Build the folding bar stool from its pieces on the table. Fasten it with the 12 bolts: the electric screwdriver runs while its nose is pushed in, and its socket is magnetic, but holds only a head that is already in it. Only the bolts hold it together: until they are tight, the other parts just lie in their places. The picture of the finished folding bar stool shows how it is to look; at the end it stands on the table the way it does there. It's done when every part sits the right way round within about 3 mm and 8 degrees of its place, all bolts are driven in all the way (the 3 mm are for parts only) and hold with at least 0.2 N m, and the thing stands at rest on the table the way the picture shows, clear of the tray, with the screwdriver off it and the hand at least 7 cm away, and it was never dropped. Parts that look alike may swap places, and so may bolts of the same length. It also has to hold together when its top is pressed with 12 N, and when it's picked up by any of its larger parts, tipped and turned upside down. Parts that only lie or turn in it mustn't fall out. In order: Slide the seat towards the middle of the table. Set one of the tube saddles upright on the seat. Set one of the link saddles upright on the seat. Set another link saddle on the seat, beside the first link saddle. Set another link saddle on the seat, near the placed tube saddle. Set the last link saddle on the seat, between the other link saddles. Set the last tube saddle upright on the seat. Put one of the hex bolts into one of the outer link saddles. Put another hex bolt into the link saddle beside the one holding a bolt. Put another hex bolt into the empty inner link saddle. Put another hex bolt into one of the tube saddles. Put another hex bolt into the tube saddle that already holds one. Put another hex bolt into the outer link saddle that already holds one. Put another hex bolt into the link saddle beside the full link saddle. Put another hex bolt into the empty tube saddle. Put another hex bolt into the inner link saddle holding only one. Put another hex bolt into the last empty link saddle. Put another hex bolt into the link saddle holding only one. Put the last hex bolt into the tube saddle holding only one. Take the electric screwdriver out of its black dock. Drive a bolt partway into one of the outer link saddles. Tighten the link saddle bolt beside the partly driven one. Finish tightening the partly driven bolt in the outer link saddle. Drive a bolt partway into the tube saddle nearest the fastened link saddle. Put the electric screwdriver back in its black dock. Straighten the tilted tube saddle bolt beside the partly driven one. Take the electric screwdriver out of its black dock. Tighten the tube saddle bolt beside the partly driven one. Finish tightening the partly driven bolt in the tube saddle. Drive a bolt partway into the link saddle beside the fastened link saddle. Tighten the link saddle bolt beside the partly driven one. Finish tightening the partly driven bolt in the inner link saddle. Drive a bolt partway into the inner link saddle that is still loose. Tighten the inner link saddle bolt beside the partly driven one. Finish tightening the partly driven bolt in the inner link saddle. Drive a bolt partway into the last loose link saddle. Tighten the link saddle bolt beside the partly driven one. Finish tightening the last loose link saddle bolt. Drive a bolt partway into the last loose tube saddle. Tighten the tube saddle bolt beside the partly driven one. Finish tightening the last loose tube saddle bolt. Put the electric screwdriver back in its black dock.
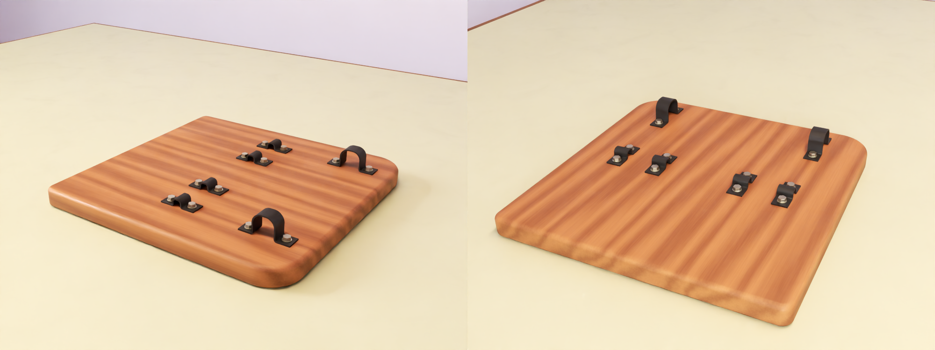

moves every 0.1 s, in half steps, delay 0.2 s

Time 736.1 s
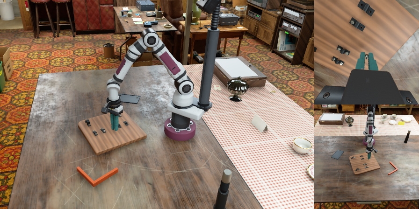C532 R449724539499600501586501449008

hold
R500500500
hold
hold
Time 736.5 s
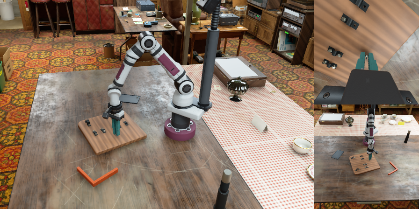C532 R450729538500600500586500449008

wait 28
R500502500
R500508500
R500512500
R500512500
R502510500
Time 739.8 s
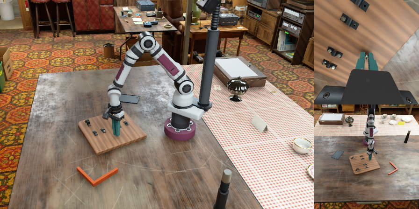C532 R450730538500600501586500449008

hold
hold
hold
hold
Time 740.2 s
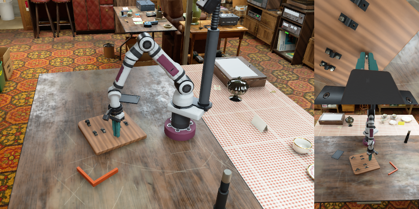C532 R450732538500600501586500449008

hold
hold
R500500500500500500515
R500500500500500500505
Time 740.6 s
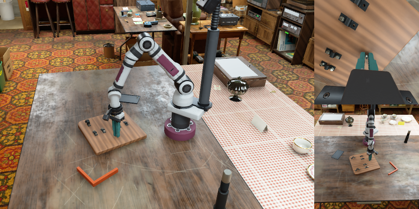C532 R450732538500600501586500449008

hold
hold
hold
hold
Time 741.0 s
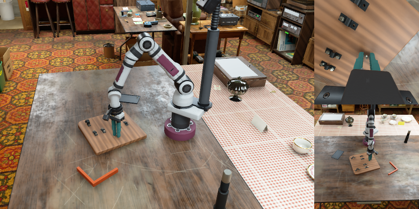C532 R450732538500600501586500449013

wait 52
R500496502
R500488502
R502474502498498500500
R503460505494498499500
R512458511489496495500
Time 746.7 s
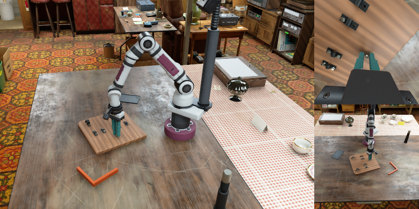C532 R450730538500600500586500449013

R521466515481494492500
R530472515475492491500
R534474512471490492500
R534476503468490495500
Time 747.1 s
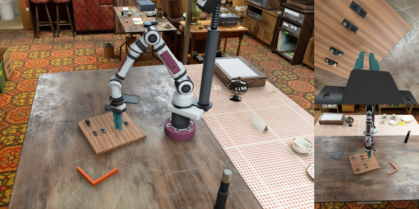C532 R454722540504599490587492452013

R530478494466490499500
R525480489465490502500
R521482486464492506500
R515484487463496510500
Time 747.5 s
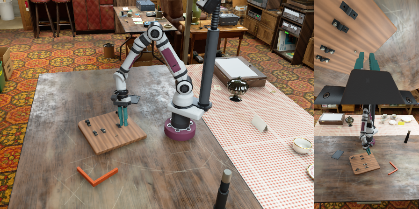C532 R460717540507594467590480462013

R509486486463498512500
R503488486464502517500
R498492489465504521500
R491496496466508523500
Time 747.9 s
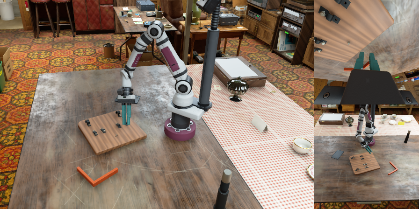C532 R463713537501582443593478470013

R483502502470514526500
R477512511476520527500
R471520520479524528500
R470532526486524526500
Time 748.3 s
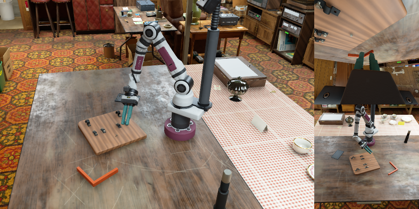C532 R461713537482565426593487466013

R469546528493524521500
R476548517497518514500
R485542503
R493528496502504502500
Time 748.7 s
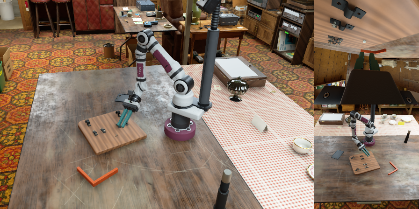C532 R454720542460553425588498452013

R497512497502502500500
hold
hold
hold
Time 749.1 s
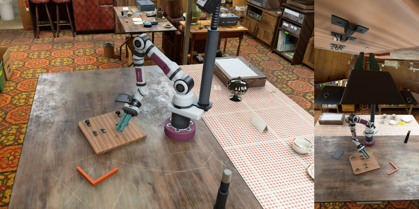C532 R452725541457552426586500449013

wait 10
R500502498
R497506493
R494510489500498500500
R494510489
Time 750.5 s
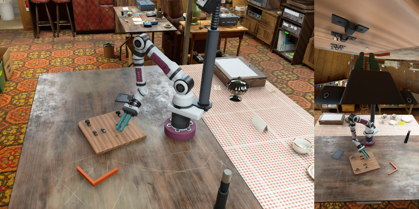C532 R452725541457552426586500449013

R494510489
R493510486500498500500
R493510486
R492510488
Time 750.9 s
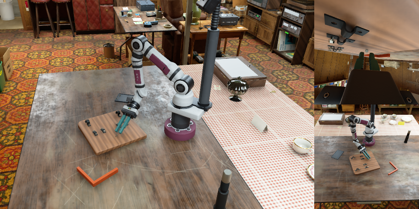C532 R451727539457552426587500450013

R492508490
R495504495
hold
hold
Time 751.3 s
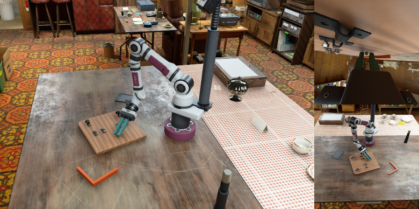C532 R450729536458552425587500451013

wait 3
R500502500
R500504500500500500487
hold
hold
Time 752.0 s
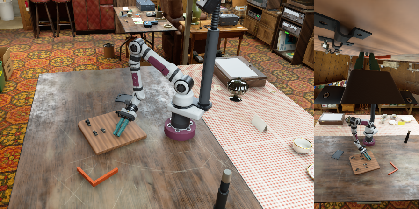C532 R449729536458552426587500451013

hold
hold
hold
hold
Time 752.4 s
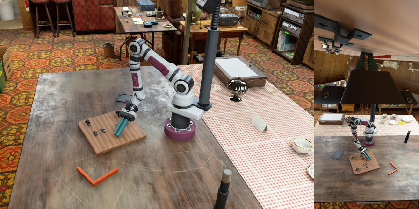C532 R449729536458552425587500451008

hold
hold
hold
hold
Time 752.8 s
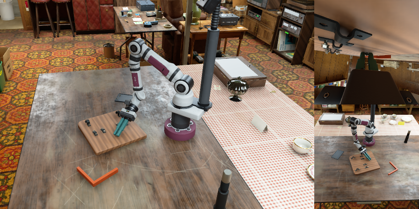C532 R449729536458552425587500451008

R500502500
R502494500
R502486500
R502482500
R500484500
R500490500
hold
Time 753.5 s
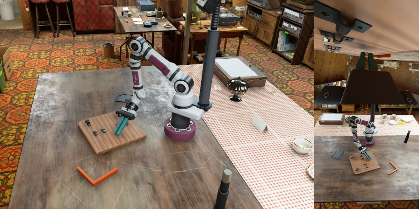C532 R450727536458552426587500451008

hold
hold
hold
hold
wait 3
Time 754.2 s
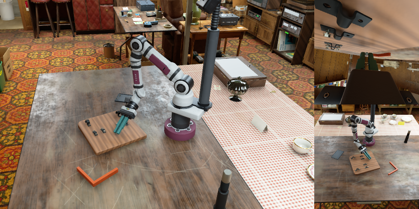C532 R450726536458552426587500451008

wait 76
R500498500
R500488500
R500476498
R508464493500494498500
R520458482501486496500
R546462467505470489500
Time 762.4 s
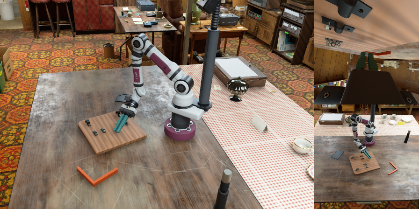C532 R450722536458552426587500451008

R571472458508456483500
R585484465515448479500
R590496483524448477500
R585504506533450479500
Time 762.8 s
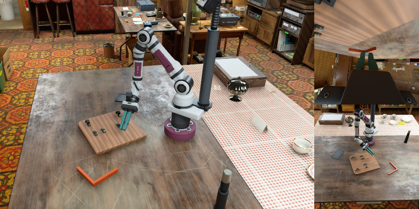C532 R461715529481559422596494472008

R572512526539454482500
R556518545544458487500
R540520560549460492500
R520518570552464497500
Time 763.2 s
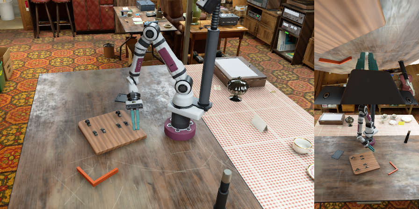C532 R478717531514577438599484503008

R500516574554466504500
R477512575555468512500
R459508573553470518500
R439504562550470525500
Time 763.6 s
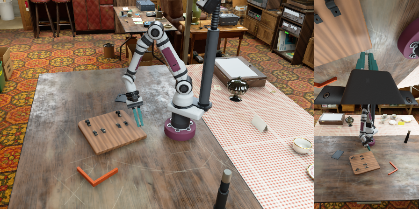C532 R481720546525594475596480520008

R426500549547468531500
R414496530539466535500
R408498510531466537500
R422508491521470533500
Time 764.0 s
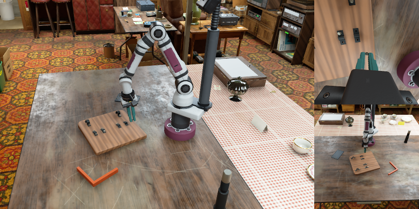C532 R468721558508599512593488536008

R443520481513476525500
R469532483503486513500
R488536489499494504500
R497524495
